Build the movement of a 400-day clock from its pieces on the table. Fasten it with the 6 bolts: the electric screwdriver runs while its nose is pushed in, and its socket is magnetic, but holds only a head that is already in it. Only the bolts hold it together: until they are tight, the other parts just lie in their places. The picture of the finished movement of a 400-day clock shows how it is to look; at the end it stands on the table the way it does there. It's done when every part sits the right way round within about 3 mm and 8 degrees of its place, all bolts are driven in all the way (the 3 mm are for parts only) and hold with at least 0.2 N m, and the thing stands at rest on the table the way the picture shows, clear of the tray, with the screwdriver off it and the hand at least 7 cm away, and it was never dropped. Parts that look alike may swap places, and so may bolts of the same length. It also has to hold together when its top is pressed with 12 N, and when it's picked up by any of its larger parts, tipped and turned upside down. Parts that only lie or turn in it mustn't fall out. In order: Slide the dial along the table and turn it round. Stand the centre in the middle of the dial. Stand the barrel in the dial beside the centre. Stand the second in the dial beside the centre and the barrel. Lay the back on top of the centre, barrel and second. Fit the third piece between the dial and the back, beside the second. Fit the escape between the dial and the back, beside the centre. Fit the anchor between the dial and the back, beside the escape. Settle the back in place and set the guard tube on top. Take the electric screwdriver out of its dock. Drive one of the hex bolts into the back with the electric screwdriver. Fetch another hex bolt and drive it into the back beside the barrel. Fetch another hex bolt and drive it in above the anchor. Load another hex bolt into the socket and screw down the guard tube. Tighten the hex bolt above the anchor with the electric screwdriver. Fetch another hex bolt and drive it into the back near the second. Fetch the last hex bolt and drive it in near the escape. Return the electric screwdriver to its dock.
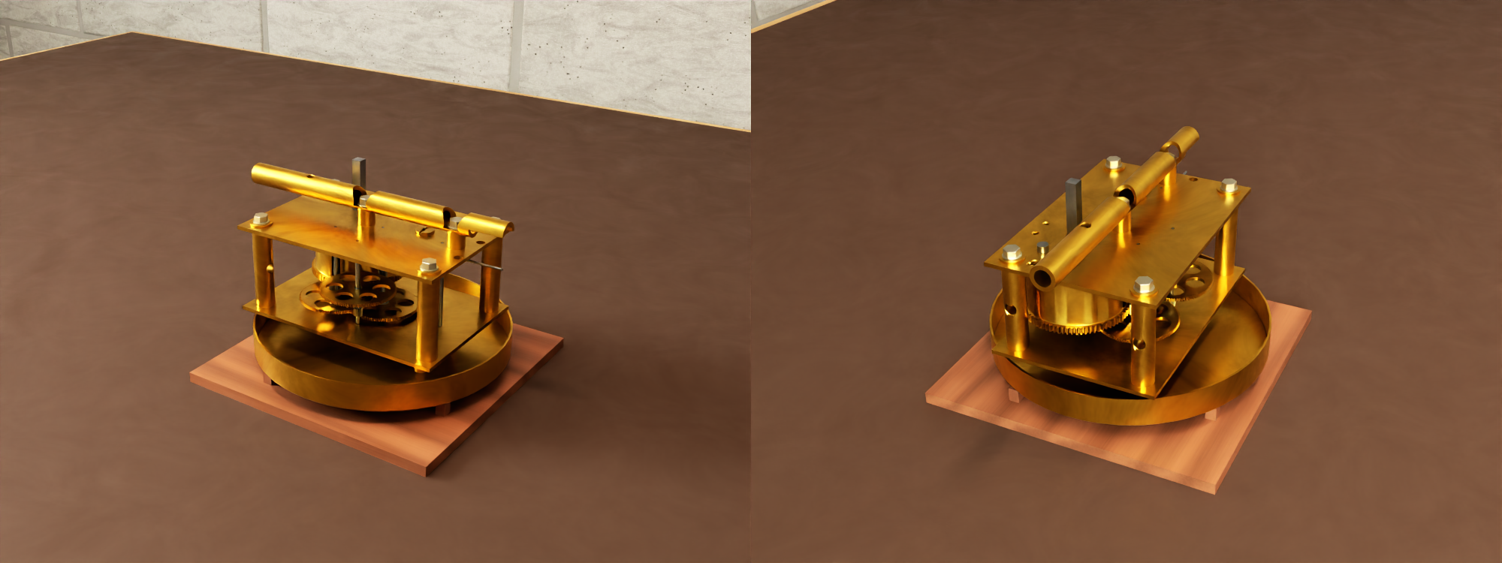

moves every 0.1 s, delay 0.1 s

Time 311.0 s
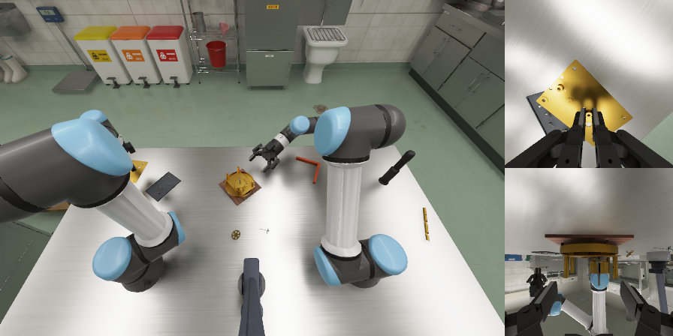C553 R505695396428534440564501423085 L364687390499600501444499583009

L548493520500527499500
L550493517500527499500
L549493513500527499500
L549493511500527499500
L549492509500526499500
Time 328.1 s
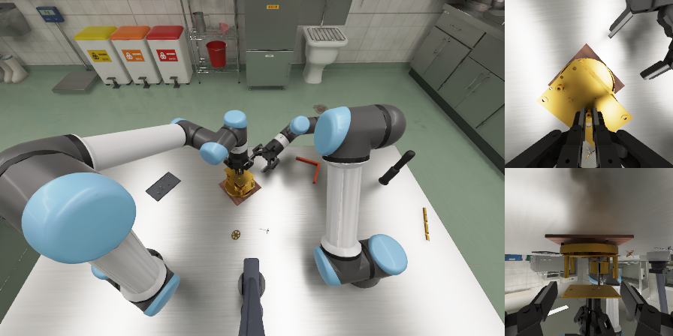C553 R505695396428534440564501423085 L487681378500600498600500492009

L501501500
L501503500
L500504500
L500505500
L501505500
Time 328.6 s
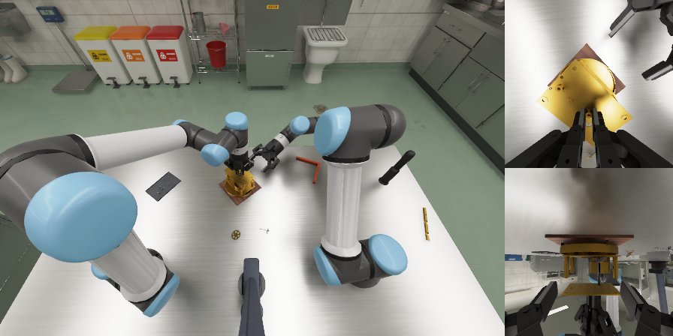C553 R505695396428534440564501423085 L487683378499600499600501492009

L500505500
L500505501
L500505501
L500504500
L500504500
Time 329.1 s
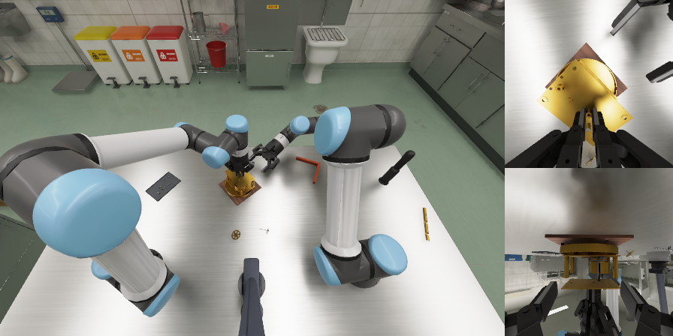C553 R505695396428534440564501423085 L488686378499600499600501492009

L500505500
L500505500
L500505500
L500505500
L500504500
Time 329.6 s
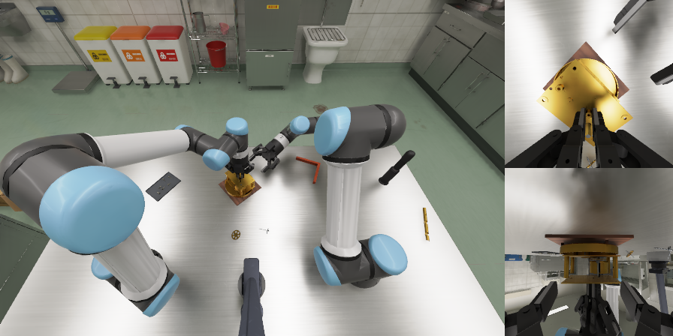C553 R505695396428534440564501423085 L488689378499600499600501492009

hold
hold
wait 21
L499500500499500499500
hold
hold
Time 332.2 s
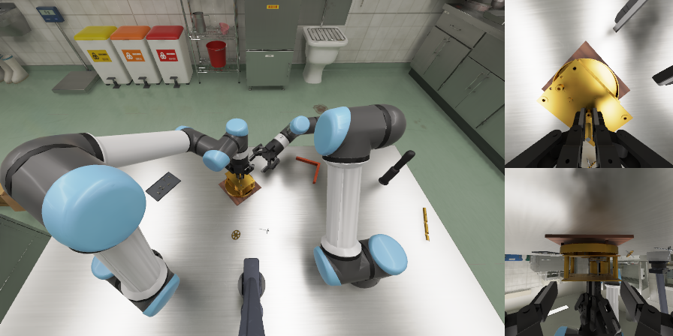C553 R505695396428534440564501423085 L487689378500600498600500492009

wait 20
L500500500
L501501500
hold
L500501500
hold
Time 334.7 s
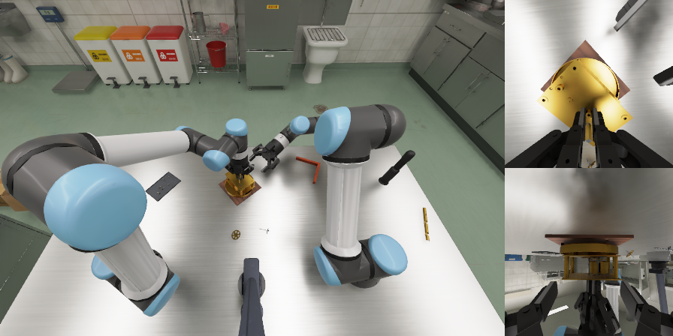C553 R505695396428534440564501423085 L488690378500600498600500492009

hold
hold
hold
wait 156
L500501500500500500514
L500501500500500500509
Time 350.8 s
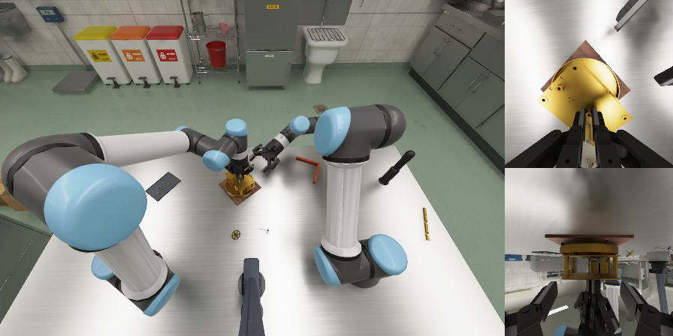C553 R505695396428534440564501423085 L487690378500600498600500492009

hold
hold
hold
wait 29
L500497500
L501488500
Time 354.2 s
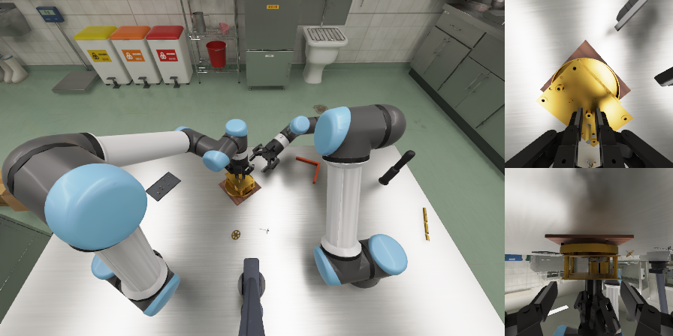C553 R505695396428534440564501423085 L487690378500600498600500492018

L501478501500498500500
L500472502498492500500
L499473503494485500540
L498480504492478501540
L497490504490474502540
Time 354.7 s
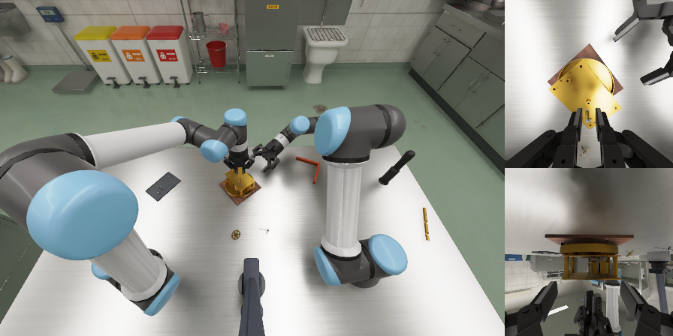C553 R505695396428534440564501423085 L488679379501600495600500504032

L497496504489473502525
L497499504489474503500
L497500504490474504500
L497502504490474504500
L498504504489474504500
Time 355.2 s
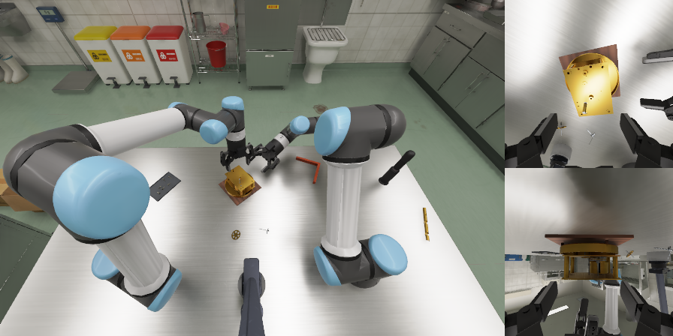C553 R505695396428535440564501423085 L486676381502597477586510550085

L498505505489474505500
L497506505489474506500
L497506505489474507500
L497506505489475507500
L497506505488476508500
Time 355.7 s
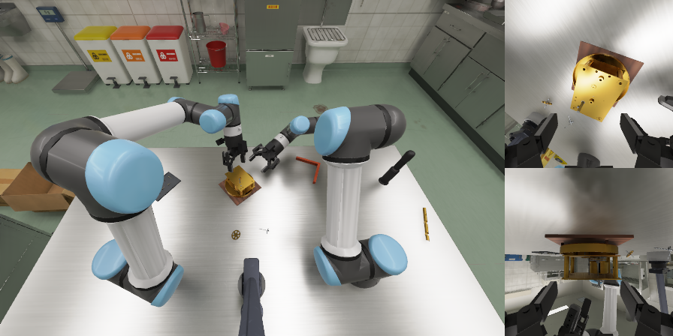C553 R505695396428535440564501423085 L485679383508592461550530581085

L497505505488476508500
L497504506488476509500
L498503506488476509500
L498504506488477509500
L497504506487477510500
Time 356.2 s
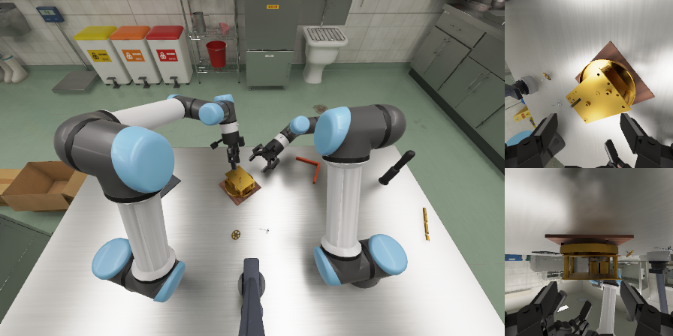C553 R505695396428535440564501423085 L483681386515583447504553585085

L497503507487477511500
L497502507487478511500
L497502507486478511500
L497502507486478511500
L498502508485478512500
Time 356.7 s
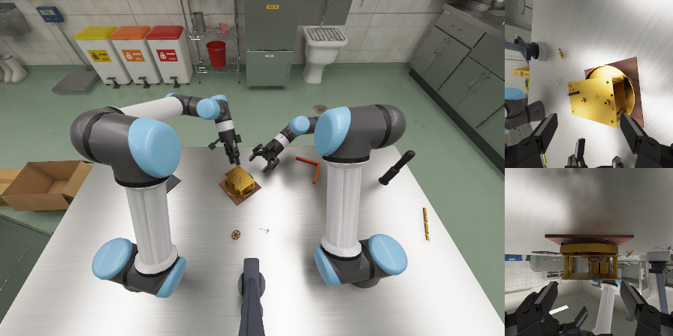C553 R505695396428535440564501423085 L482683390525573436459568561085

L498502508485479512500
L497502509485480512500
L496501510484480512500
R500499498500500500460 L496501510484481513500
R498494490501496499460 L496502510484481513500
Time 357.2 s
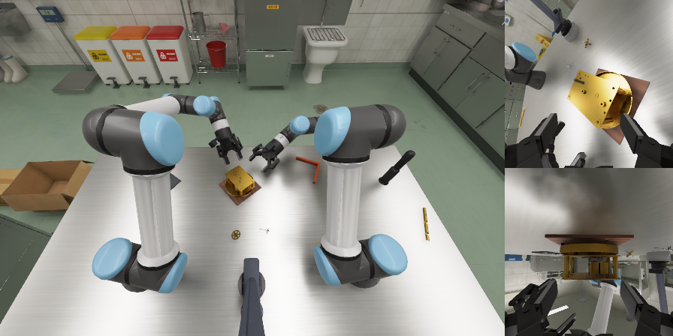C553 R505695396428535440564501423085 L480684395536561429426565518085

R496488479503491499460 L497503511483481513500
R494482467505487499466 L497505512482482513500
R494477459506484498500 L497506512482482513500
R497474455507481498500 L497510512482483513500
R500473455507481498500 L496513512482483513500
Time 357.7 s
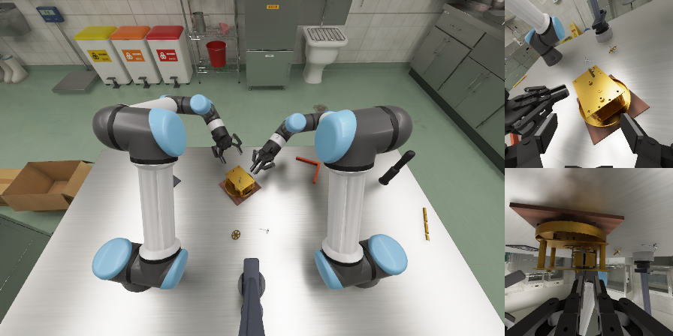C553 R503688383440540431577504436013 L478686401547548426414542472085

R502473456506480498500 L495516512481484513500
R504474457506480499500 L495516512482485512500
R507474456506480499500 L496515510484487510500
R509474455506479499500 L497511507488491508500
R505480458506476499500 L498506504494495504500
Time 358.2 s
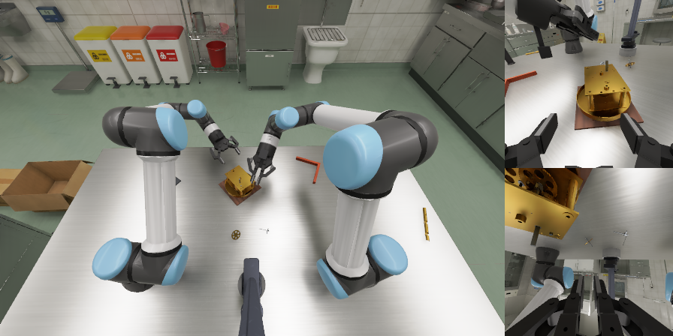C553 R505673359468551420594508468014 L476694407559536427421506439085

R499488462507473499500
R489501470508472498500 L500500500500500500500
R478512477508471499500
R470522483507472499500
R465527485507473500500
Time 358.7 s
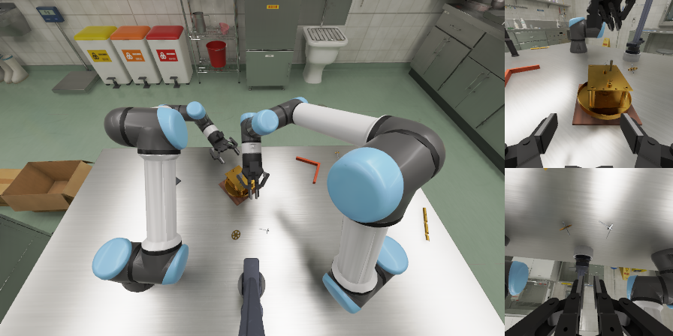C553 R501670341508563423598507517014 L476695408560534428423500436085

R463529484507475500500
R463529482507476500500
R467527482507478501500
R479519487504486501500
R492507495
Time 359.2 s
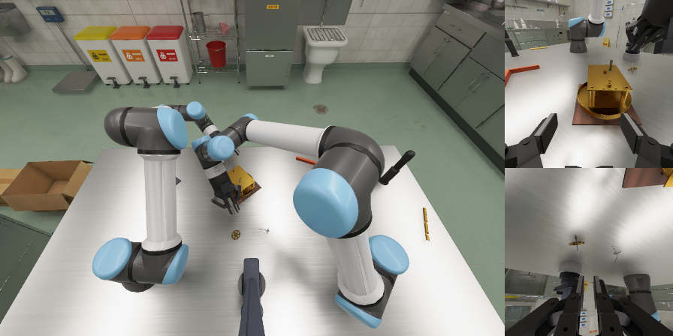C553 R482685332541572443580502560014 L475695408560534428423500436085

hold
hold
hold
hold
R500500500
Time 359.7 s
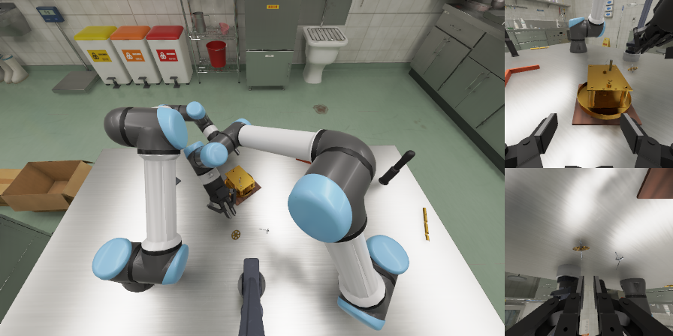C553 R480687330543572446577502563014 L475695408560534428423500436085

hold
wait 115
R499502498500499500500
R498509494501498500500
R498516490501497500500
R497518489501497500500
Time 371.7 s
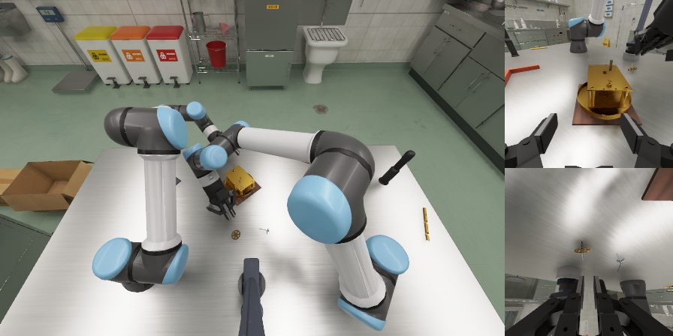C553 R479689329544573447576501565014 L475695408560534428423500436085

R496516490502497500500
R497513492502497501500
R498510494501498501500
R499505497
hold
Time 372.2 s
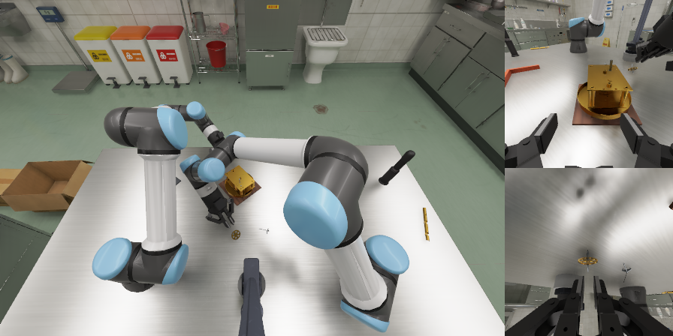C553 R478697324546574451573500568014 L475695408560534428423500436085

hold
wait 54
R501501499
R504505496
R507510492500501500500
R509514490499501500500
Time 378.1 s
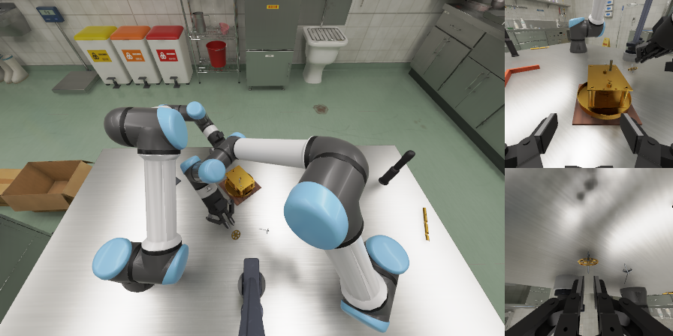C553 R479698324546574451573500568014 L475695408560534428423500436085

R509515490499501500500
R509514490
R508511492
R506508494
R504506496
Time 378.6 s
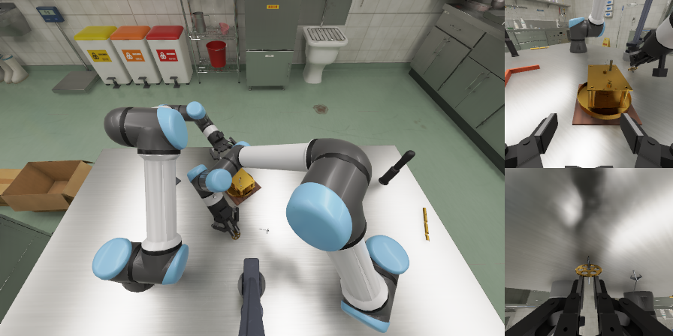C553 R483705318545573449574501567014 L475695408560534428423500436085

R503504497
R502503498
R501502499
hold
hold
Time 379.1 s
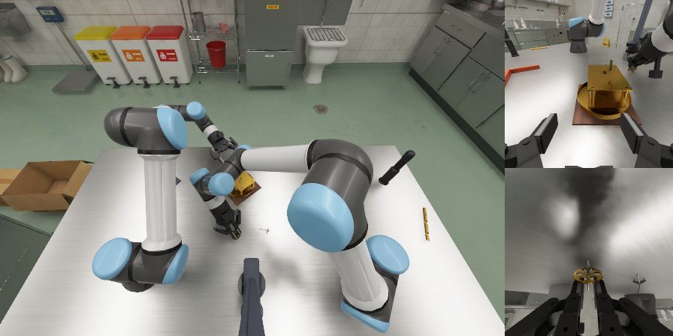C553 R485707317545573449574501567014 L475695408560534428423500436085

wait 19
R500500499500500500486
hold
R500500500
hold
hold
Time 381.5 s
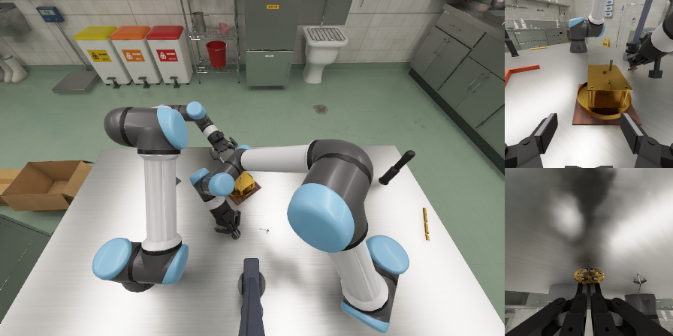C553 R485707317545573449574501567001 L475695408560534428423500436085

hold
hold
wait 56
R500495500
R500484500
R500471501499501500500
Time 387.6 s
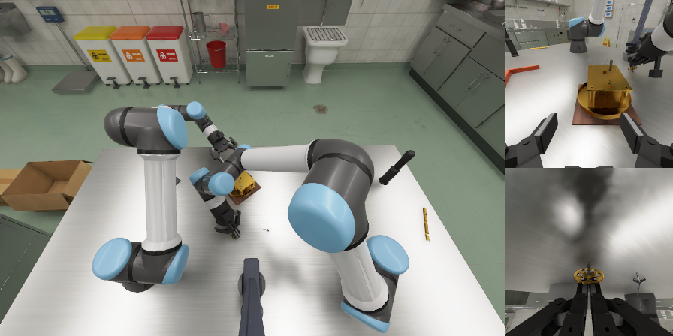C553 R485706317545573449574501567001 L475695408560534428423500436085

R500458505498503499500
R501451508496505499500
R501460508495505499500
R501481505
R501496502498501498500
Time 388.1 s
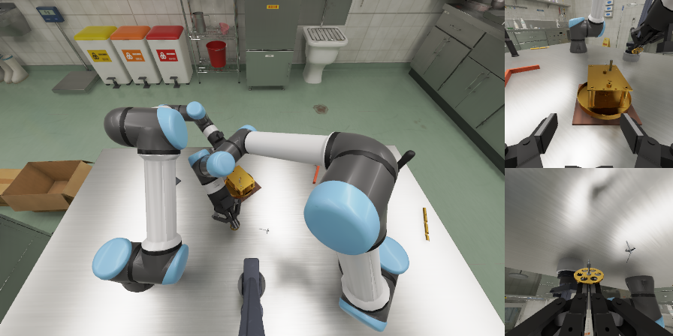C553 R485685320542571444578503562001 L475695408560534428423500436085

R500501500
hold
hold
R500500500
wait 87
R502494506497504499500
R504487513493509499500
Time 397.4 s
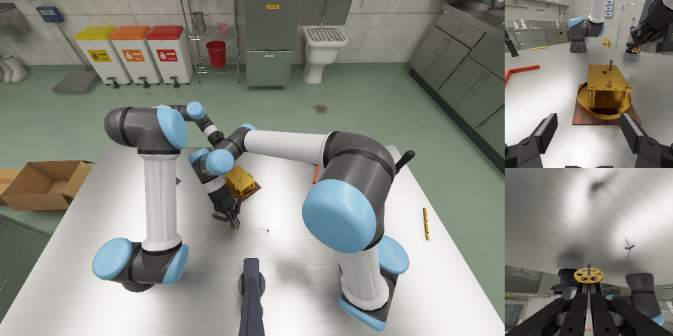C553 R485685320543570443579503562001 L475695408560534428423500436085

R505483522488515498500
R506482530485520497500
R507487536483523498500
R507495538483525499500
R507500541483525499500
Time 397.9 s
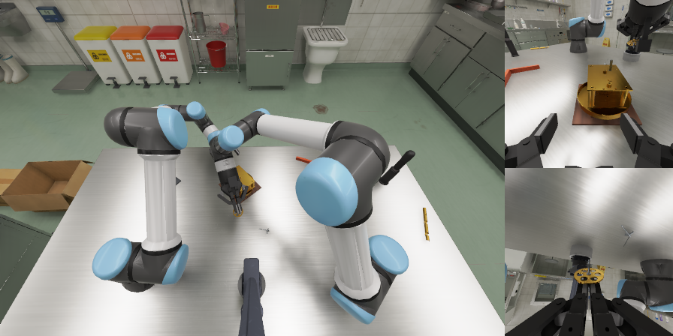C553 R488677333524555420593511535001 L475695408560534428423500436085

R507501542483525499500
R508502546484526500500
R509502548485526500500
R510502548486525501500
R512503549487525501500
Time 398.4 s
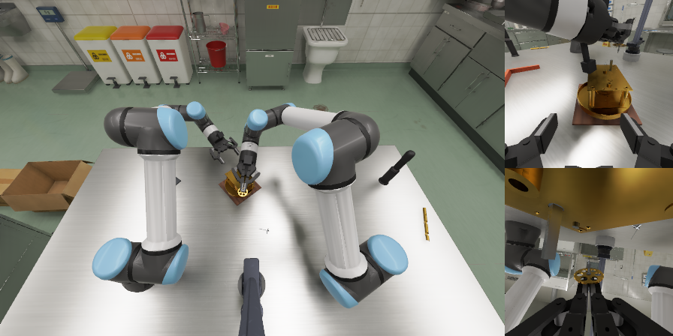C553 R492678356482528406598513485001 L475695408560534428423500436085

R514505548488524501500
R517508549489523501500
R518512546490521501500
R518516544491520501500
R517522541492518500500
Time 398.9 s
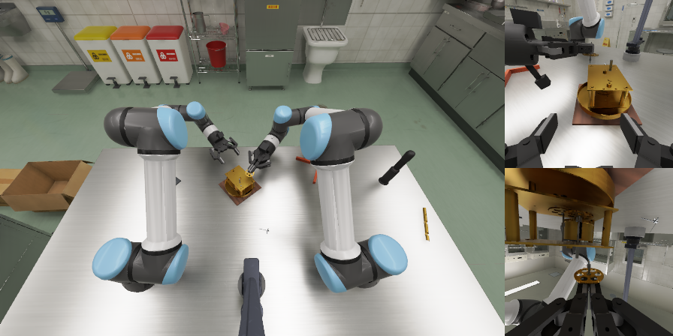C553 R501681382442508419582507443001 L475695408560534428423500436085

R516527536493517500500
R507526520495512500500
R494521502497507500500
R487513491
R489508490
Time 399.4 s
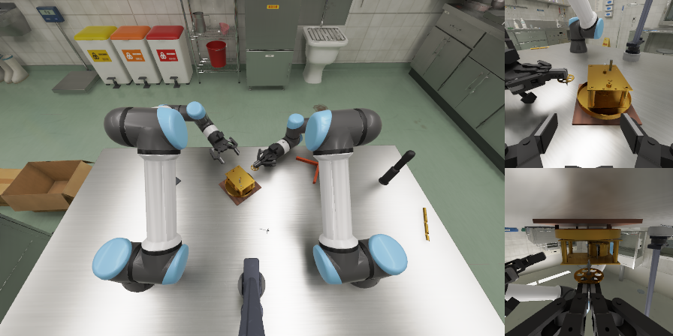C553 R505693396424499435565500424001 L476695408560534428423500436085

R493504493
hold
hold
R500500500
hold
hold
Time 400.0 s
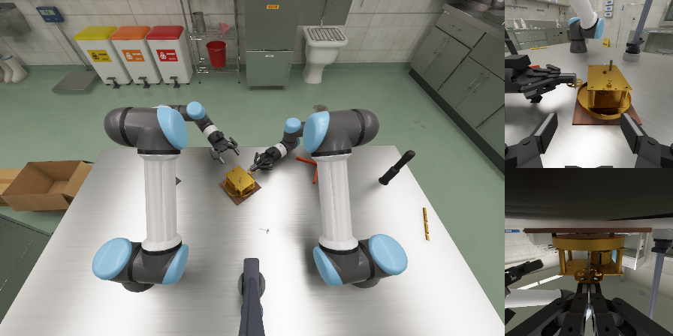C553 R502696393423500436564500423001 L475695408560534428423500436085

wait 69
L500500500500500500460
R497501501494500495500 L502494496502502501460
R493503501486500488500 L504485490506506502460
R490504501482500484500 L508476483511510504466
R490504502481501483500 L510472476516514505500
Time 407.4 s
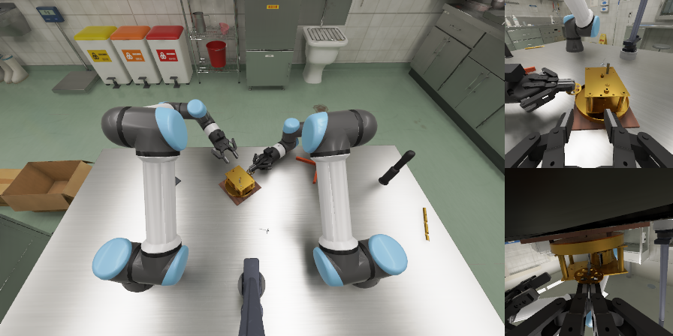C553 R500697394424500436563482425001 L477691405555539427420502441034

R490503502481501483500 L511475472519517506500
R490503501481500483500 L510483472521518507500
R491503501481500483500 L509490475522517508500
R491503501481501484500 L509491477523517508500
R493502501487501488500 L508489480524516507500
